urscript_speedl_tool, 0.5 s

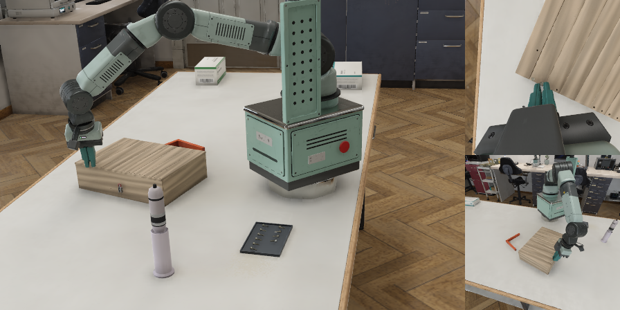R -440 671 1698, -3 95 32, 100 0 9, 6. Camera 772, -2 37 93, 100 5 0

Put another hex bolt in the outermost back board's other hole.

speedl(in_tool([-0.003, -0.001, 0.005, 0.00, 0.00, 0.00]), a=5)
rq_move(255)
